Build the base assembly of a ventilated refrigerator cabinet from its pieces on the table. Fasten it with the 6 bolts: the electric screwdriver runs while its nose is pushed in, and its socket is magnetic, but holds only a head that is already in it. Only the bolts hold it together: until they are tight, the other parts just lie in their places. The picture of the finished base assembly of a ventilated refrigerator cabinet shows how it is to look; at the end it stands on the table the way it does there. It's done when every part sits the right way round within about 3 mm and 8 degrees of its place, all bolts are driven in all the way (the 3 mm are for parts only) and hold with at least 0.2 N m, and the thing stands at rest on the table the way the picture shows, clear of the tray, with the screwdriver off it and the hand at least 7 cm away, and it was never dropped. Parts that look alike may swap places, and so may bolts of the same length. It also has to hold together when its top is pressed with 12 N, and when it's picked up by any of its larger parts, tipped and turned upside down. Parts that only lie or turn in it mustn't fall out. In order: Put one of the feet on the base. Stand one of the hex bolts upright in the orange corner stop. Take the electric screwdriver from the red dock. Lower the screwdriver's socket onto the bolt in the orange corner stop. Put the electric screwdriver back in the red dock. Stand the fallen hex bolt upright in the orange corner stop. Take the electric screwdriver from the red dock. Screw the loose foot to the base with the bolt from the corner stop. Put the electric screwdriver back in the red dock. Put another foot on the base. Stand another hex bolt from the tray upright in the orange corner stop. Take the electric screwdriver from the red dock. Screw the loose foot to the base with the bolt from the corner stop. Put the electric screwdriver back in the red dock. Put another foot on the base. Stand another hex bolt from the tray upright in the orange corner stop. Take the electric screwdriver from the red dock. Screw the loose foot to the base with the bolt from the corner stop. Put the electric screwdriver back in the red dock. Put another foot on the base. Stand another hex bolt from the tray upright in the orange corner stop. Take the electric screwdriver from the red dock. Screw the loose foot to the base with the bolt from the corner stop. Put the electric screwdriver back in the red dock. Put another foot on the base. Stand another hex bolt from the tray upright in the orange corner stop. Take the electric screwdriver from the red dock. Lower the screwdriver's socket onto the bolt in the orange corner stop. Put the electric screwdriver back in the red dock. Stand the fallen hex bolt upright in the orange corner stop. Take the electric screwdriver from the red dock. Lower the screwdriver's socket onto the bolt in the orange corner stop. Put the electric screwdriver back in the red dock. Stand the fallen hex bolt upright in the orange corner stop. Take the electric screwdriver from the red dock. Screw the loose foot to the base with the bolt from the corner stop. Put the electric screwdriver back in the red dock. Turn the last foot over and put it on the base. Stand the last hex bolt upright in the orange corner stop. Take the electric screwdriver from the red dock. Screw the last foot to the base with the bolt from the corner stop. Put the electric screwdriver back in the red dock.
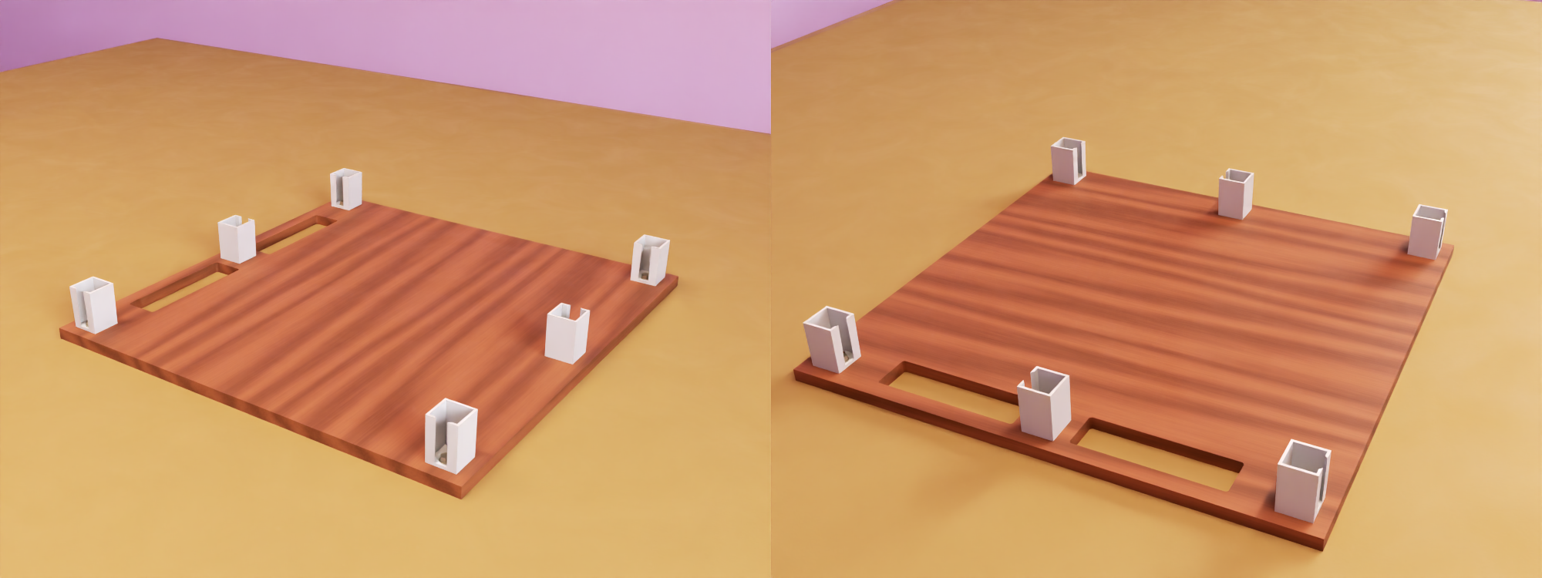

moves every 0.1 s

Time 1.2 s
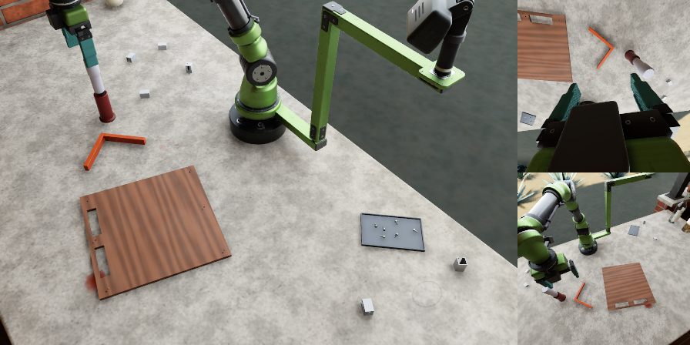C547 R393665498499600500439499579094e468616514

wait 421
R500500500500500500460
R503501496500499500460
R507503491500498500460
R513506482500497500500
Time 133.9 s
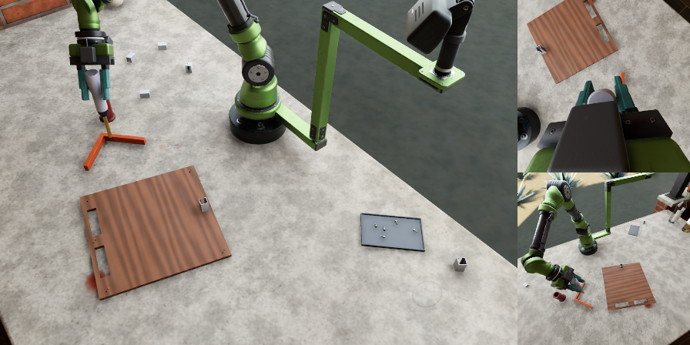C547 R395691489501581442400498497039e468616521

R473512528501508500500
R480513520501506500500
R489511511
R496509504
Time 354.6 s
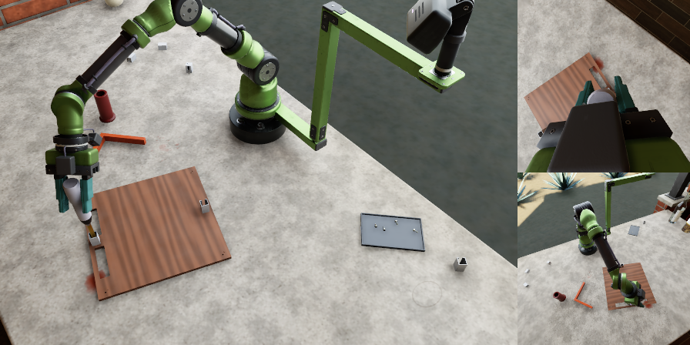C547 R399704411497582443400500505039e455629491

hold
hold
hold
hold
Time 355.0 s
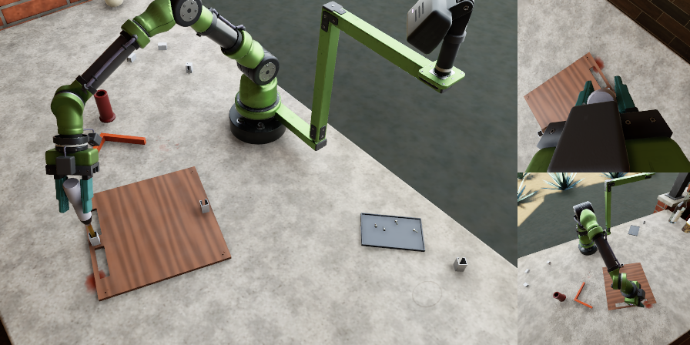C547 R399704411498582443400500504039e455629491

hold
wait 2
R500503500
R500500500
R501499500500500501500
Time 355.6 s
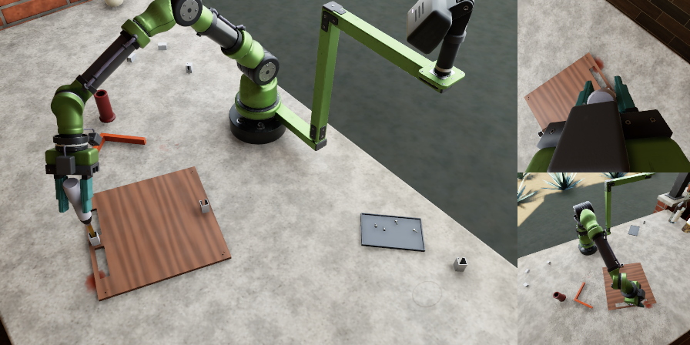C547 R399704411497582443400500505039e455629492

R502500498501500502500
R504500495504500504500
R507500492506500506500
R508501491507500507500
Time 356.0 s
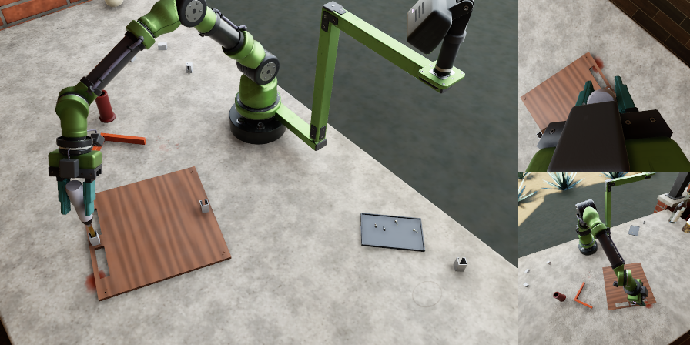C547 R401704409493585447400494504039e459628489

R508501491506500507500
R508501491506500507500
R508502491506500507500
R507501491505500506500
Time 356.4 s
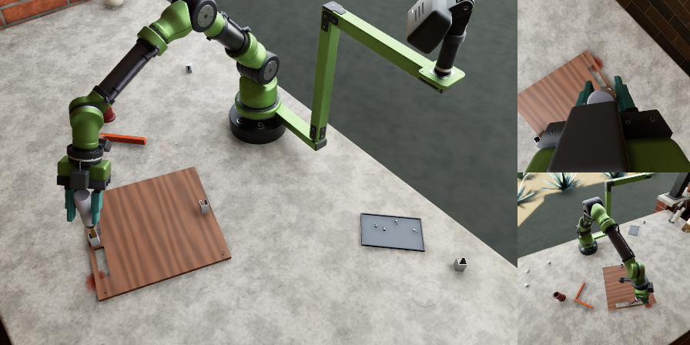C547 R405705405484588456401483503039e464628483

R506501493505500505500
R505501495504500504500
R504501496504500503500
R503500498503500502500
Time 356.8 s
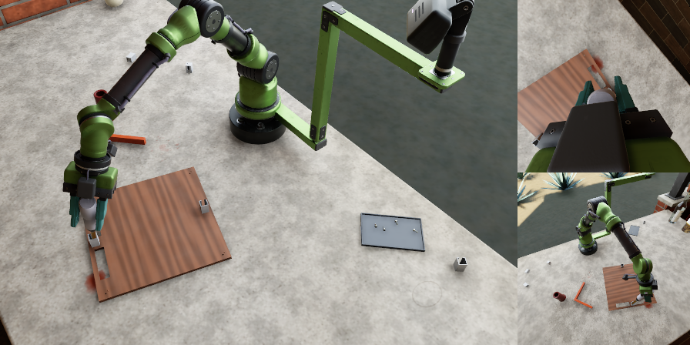C547 R407706402478590462403477502039e468629480

R502500499502500501500
R501500500501500501500
hold
R501499500501500500500
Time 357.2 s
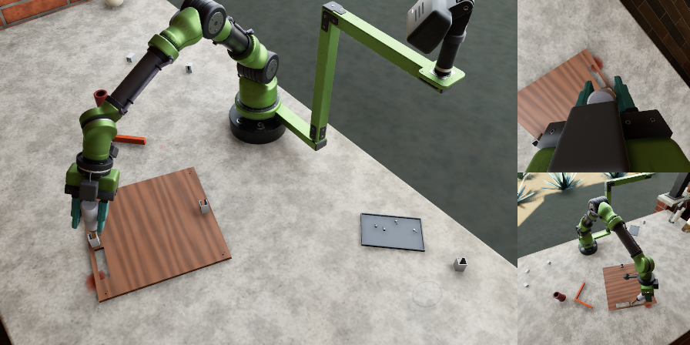C547 R407706402477590463403476502039e469629479

hold
R501498500
R501498500
R501496500
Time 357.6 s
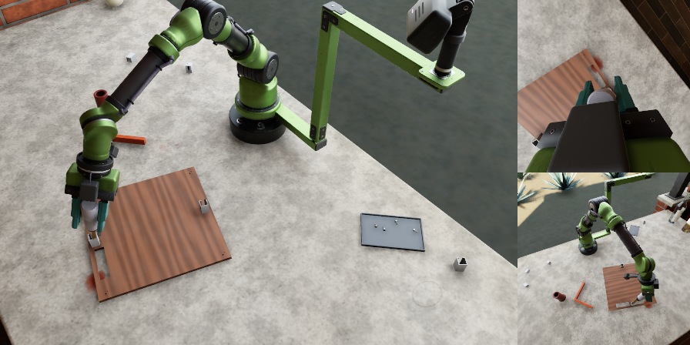C547 R407706402476590463403475501039e469629479

R501495500499500499500
R500495501
R500498501500500499500
hold
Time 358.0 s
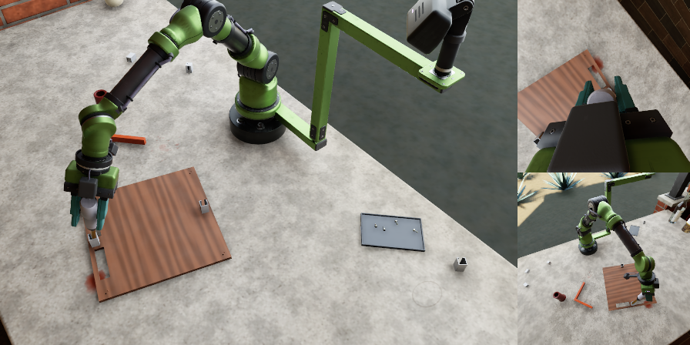C547 R407704402477590462403476502039e469628480

hold
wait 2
R500499500501501499500
hold
hold
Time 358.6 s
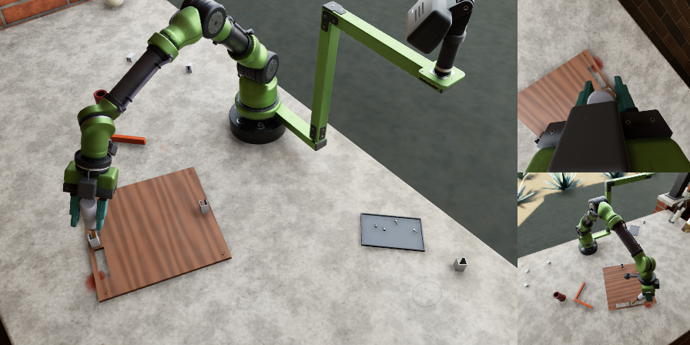C547 R407704402477590463403476502039e469629479

hold
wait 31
R501498501
R501496500
R502493499
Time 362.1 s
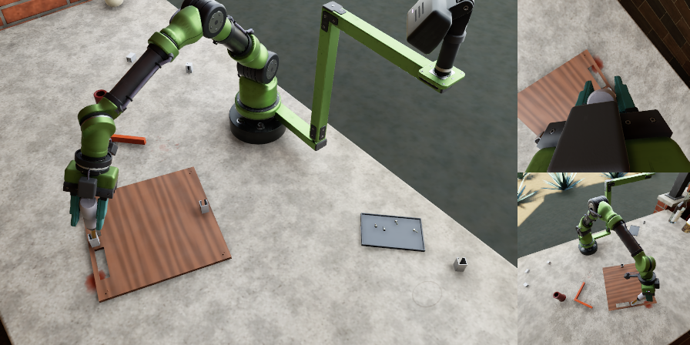C547 R407704402477590463403476502039e469629479

R503488497
R504483497
R504479501
R503478507499500499500
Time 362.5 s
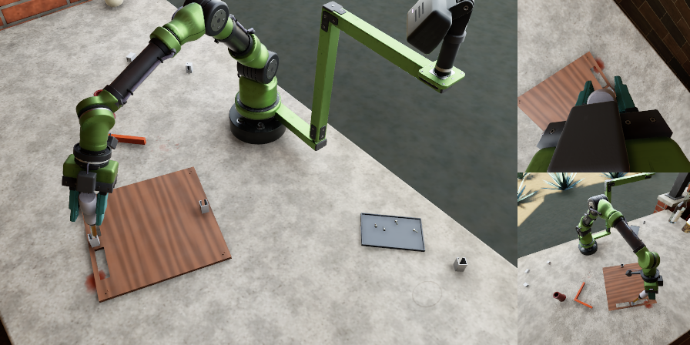C547 R409697401478590463403477502039e470627480

R499478516498501499500
R495481528498502499500
R492482539498502498500
R490483546498502498500
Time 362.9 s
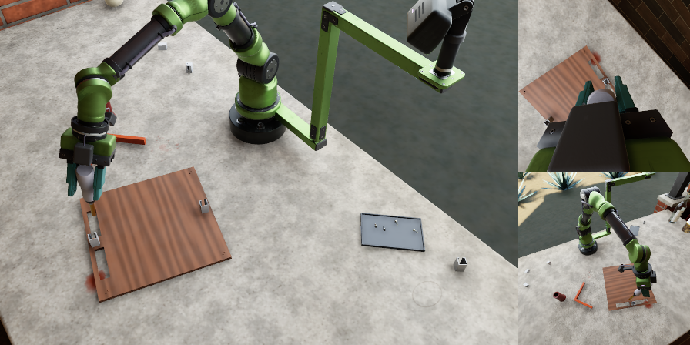C547 R407689413479589461402479505039e472621490

R489484548498502498500
R488485548498502498500
R488486549498502497500
R489487550498502497500
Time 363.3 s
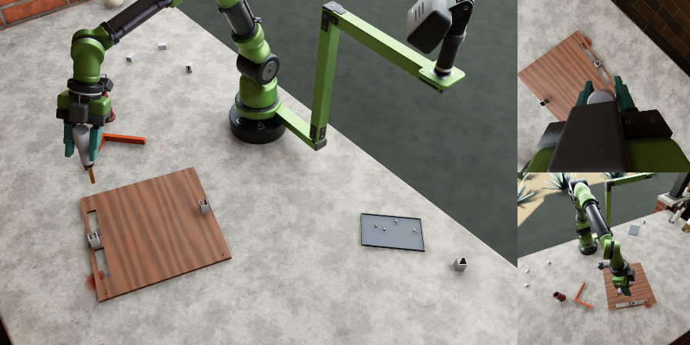C547 R402682434481589458402483509039e475616502

R490488550497502498500
R489488550497502498500
R488489550498502498500
R488491550498502498500
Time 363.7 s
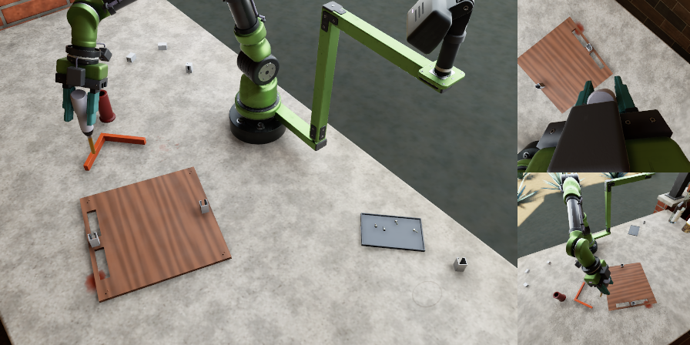C547 R397678456482587455402486512039e478613511

R488493551497502498500
R488494551497502498500
R488496551498502498500
R488497550498502498500
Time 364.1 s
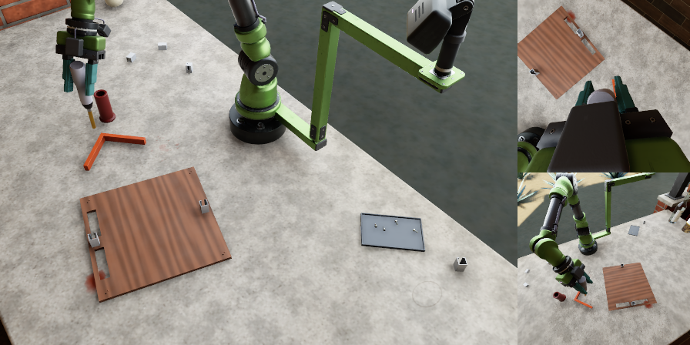C547 R392675478484586451402490516039e478613516

R488498550497502497500
R489499550497502497500
R489502551497502498500
R489503551497502498500
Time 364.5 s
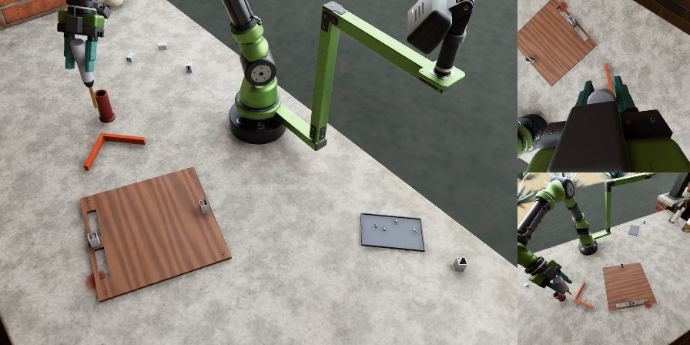C547 R387675500485584448402495519039e471614519

R489505550497502498500
R489506546497502498500e476510509
R491507538498501498500
R494507527499501499500
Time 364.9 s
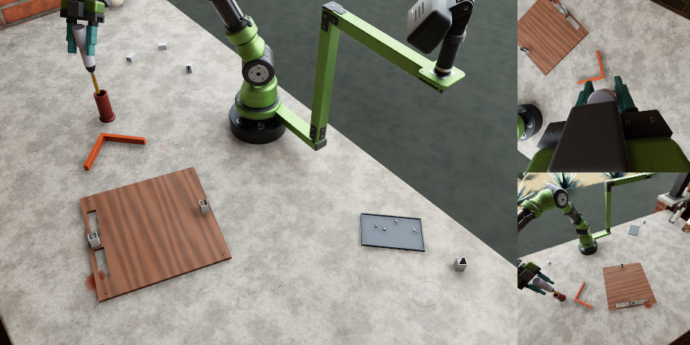C547 R383678520487582444402499521039e461619523

R497506516
R499504507
R499502503500500499500
hold
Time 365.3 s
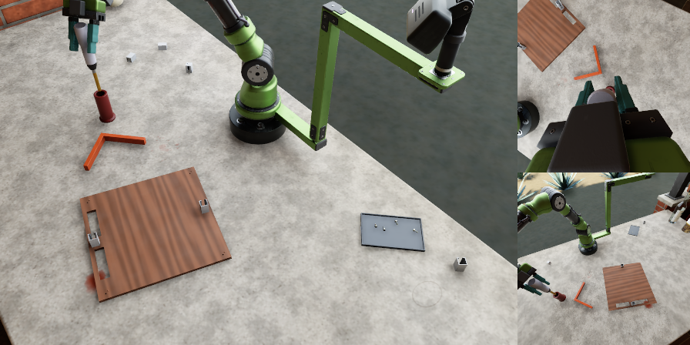C547 R382680525487582444402500522039e459620525

hold
hold
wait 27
R500500500
R500503500
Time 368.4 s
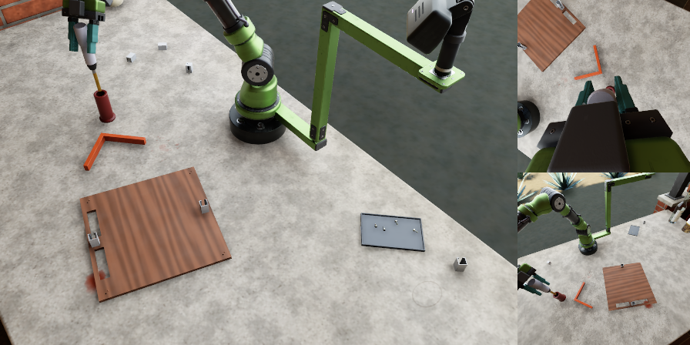C547 R382680525488582444402500522039e459620525

R500509500
R499517499
R499523499
R500527500
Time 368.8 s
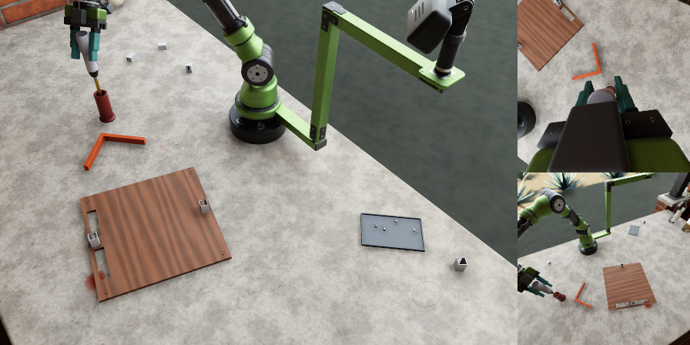C547 R381687524488582444402500522039e457621525

R500529501
R500526501
R500521500
R500516500
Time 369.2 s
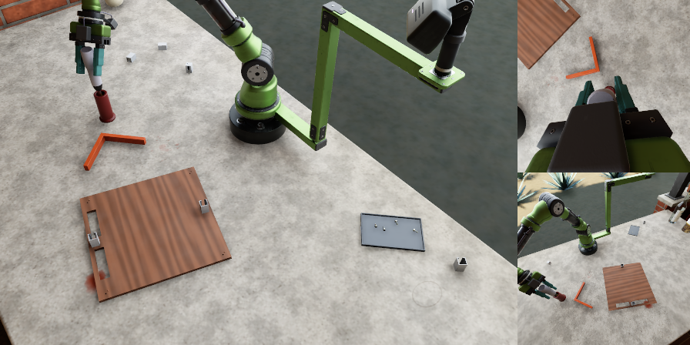C547 R381699524488582444402500522039e454623526

R500511500
R500509500
R500507501
R500504501
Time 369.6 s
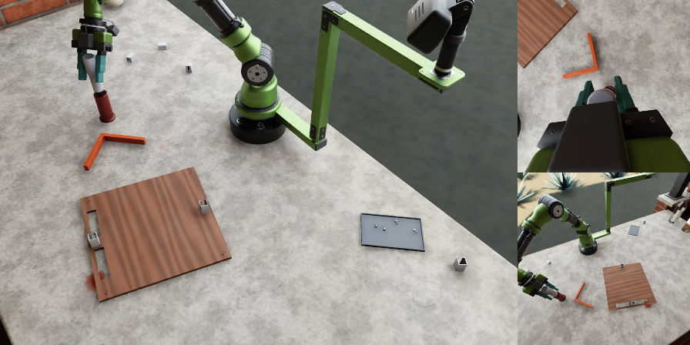C547 R381704524488582444402500522039e452624526

R500502500
hold
hold
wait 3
R500500500499500500523
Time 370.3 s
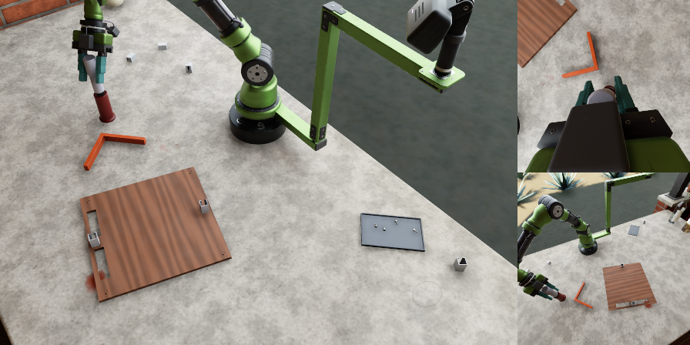C547 R381704524488582444402500522039e452624526

hold
hold
hold
hold
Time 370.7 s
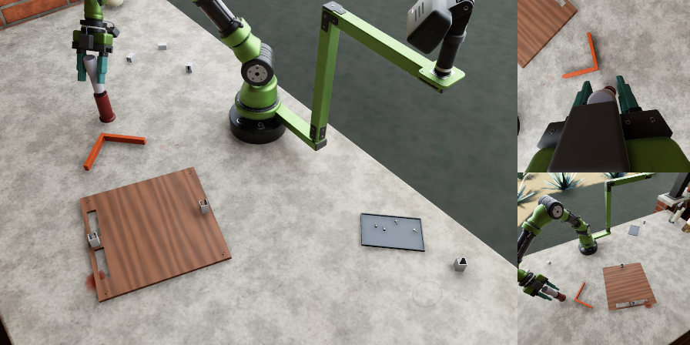C547 R381704524488582444402500522053e452625526

R500500500
hold
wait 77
R500500501
R501498504
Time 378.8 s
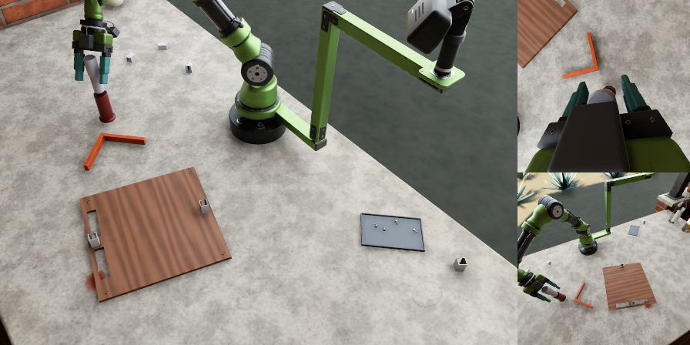C547 R381704525488582444402501522062e452625526

R502496510
R504493517
R506491523500500500476
R511490526500499499500
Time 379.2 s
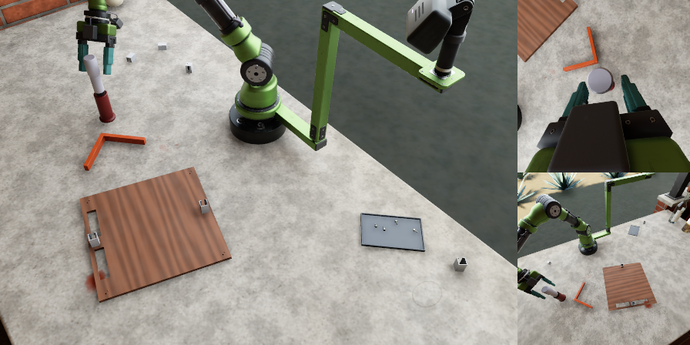C547 R384701533488582444402501522062e453624529

R518492525500497498500
R527496517499495497500
R536501506499493495500
R543505492499491494500
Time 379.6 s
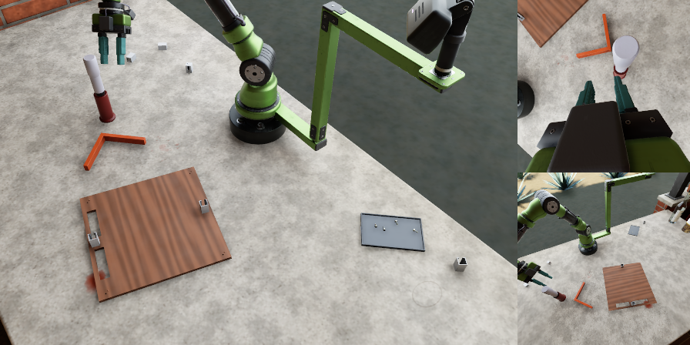C547 R397700538497582442401506514038e456622532

R547507481499490494500e518488490
R544508472499490495500
R540508465499491495500
R536508460499491496500
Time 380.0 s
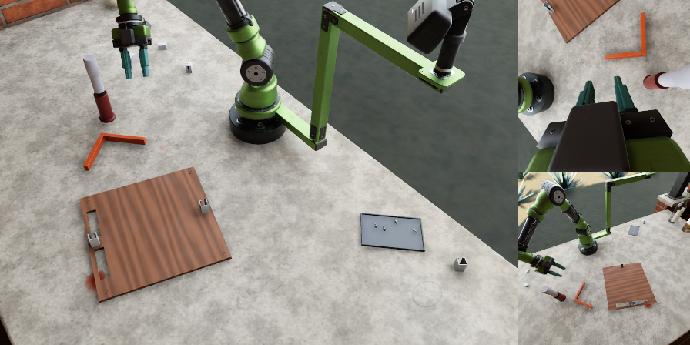C547 R415703525511580441401513500038e466617527

R532507457500491497500
R528506455500492498500
R526505453500492498500
R524505452500492498500
